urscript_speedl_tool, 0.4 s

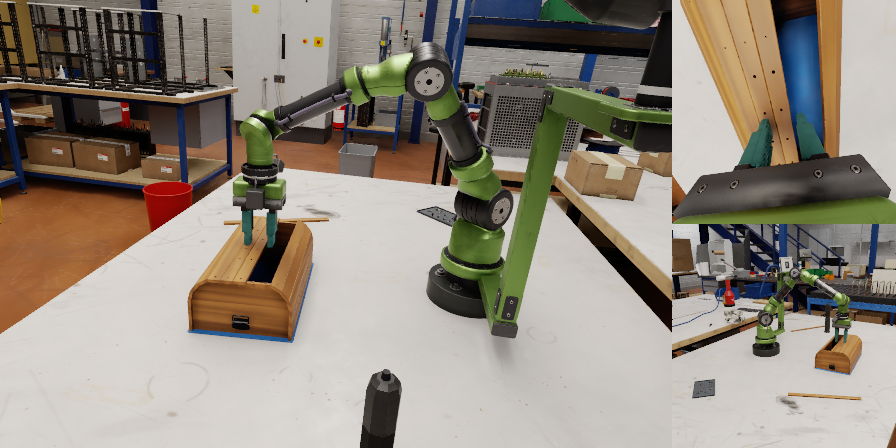R -130 369 818, 0 100 -1, 100 0 -7, 35. Camera 493, 2 37 93, 100 -7 0

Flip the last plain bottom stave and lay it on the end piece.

speedl(in_tool([0.000, 0.001, -0.008, 0.00, 0.00, 0.00]), a=5)
rq_move(181)
